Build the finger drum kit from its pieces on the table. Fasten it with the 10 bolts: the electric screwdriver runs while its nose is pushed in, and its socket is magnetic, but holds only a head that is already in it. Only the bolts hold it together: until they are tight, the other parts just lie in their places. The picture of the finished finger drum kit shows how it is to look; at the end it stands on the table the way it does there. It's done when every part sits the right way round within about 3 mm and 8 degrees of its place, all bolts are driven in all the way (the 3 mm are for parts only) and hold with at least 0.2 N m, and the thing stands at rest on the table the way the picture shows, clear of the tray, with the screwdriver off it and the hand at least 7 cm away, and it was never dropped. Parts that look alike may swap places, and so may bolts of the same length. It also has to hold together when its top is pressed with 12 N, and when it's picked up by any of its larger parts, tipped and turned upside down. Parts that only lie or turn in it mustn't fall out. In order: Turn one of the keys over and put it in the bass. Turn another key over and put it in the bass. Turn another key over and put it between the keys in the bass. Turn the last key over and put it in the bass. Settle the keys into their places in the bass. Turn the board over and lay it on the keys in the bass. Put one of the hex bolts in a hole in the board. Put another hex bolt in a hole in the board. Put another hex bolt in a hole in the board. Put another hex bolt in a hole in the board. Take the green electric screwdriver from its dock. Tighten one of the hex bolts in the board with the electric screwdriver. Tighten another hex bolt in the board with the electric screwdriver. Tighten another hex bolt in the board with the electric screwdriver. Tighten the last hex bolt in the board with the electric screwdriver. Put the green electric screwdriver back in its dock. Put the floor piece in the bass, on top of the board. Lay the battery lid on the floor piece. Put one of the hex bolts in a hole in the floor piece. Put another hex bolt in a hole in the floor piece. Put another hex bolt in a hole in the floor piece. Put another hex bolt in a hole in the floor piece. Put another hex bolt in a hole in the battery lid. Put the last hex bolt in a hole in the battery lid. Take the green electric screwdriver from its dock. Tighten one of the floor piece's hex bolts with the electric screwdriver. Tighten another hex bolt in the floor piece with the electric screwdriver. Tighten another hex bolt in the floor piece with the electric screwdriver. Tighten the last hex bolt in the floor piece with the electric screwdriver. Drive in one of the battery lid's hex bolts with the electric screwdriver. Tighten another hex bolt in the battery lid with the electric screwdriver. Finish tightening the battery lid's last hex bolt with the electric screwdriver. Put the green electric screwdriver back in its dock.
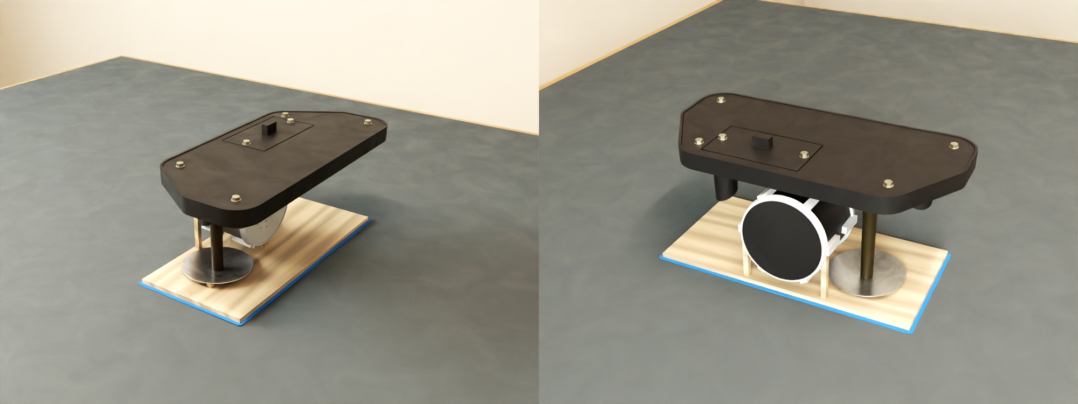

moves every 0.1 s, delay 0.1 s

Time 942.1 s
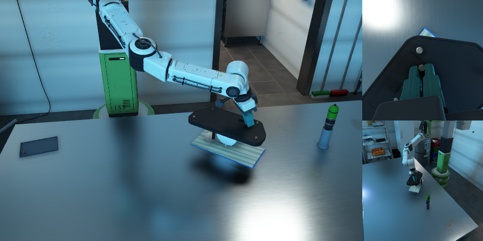C533 R570677510532594510529500404008e470608515

hold
hold
hold
R500500500500500500507
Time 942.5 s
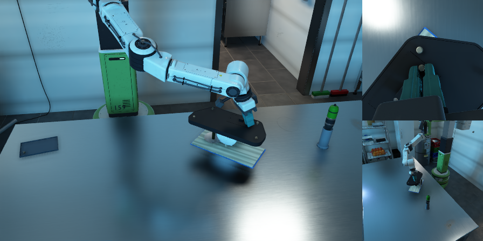C533 R570677510532594510529500404008e470608515

hold
hold
hold
hold
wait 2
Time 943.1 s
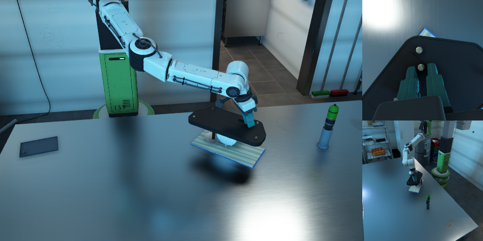C533 R570677510532594510529500404015e470608515

hold
hold
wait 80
R499496500
R498490500
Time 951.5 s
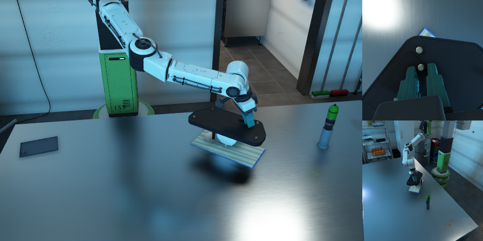C533 R570677510532594510529500404015e470607515

R494485498
R486483494501501501500
R474485489503502503500
R463489485505503505500
